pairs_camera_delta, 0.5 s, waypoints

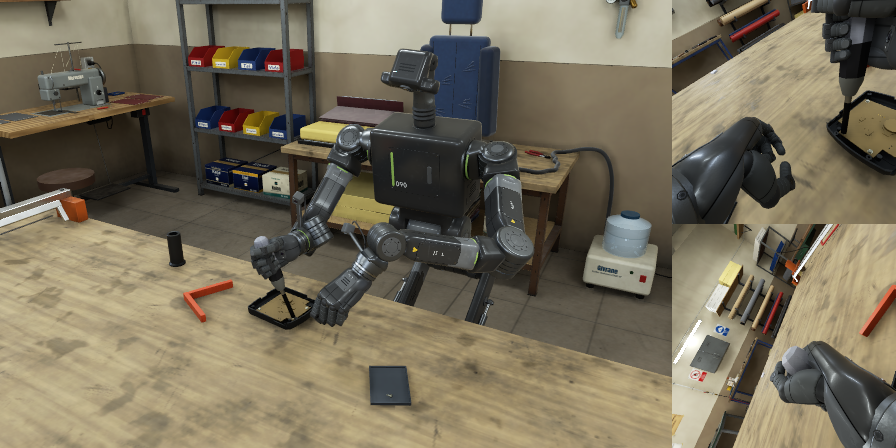R -161 84 1211, -3 29 -96, -98 20 9, 0, tips 35 64 103, 20 37 69, 6 35 69, -9 31 65, -21 29 63. L -14 214 1238, -15 81 56, 78 -25 57, 3, tips 17 -34 106, 18 -60 108, 7 -43 74, -10 -40 66, -21 -39 59. Base. Camera 734, -2 -92 -39

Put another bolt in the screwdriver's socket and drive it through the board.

R: position x=-12 y=-26 z=-10 rotation rx=-0.6 ry=+1.6 rz=-3.8 thumb thumb_x=-2 thumb_y=+3 thumb_z=-2 index index_x=+1 index_y=+9 index_z=-13 middle middle_x=+0 middle_y=+9 middle_z=-9 ring ring_x=-2 ring_y=+12 ring_z=-13 little little_x=-2 little_y=+11 little_z=-18 | L: position x=+1 y=+0 z=+0 rotation rx=+0.2 ry=-0.1 rz=+0.0 grip=+1 thumb thumb_x=+0 thumb_y=+0 thumb_z=+1 index index_x=+0 index_y=+0 index_z=+0 middle middle_x=+0 middle_y=+0 middle_z=+0 little little_x=-1 little_y=+0 little_z=+0 | base forward=+0 left=+0 turn_left=+0.0
